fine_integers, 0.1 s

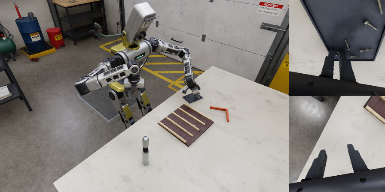R 328 -291 308, 0 0 -100, 76 65 0, 44. L 488 316 21, 35 36 -86, -72 70 0, 12. Base. Camera 929 -897 1011, -51 59 -63, 76 65 0
32839,-29106,30782,-13204,-28473,9,4443,48821,31596,2062,-10324,24320,2733,1197,0,0,0

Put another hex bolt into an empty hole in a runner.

32843,-29084,30786,-13202,-28468,12,4443,48725,31623,1763,-10336,24318,2732,1197,0,0,0
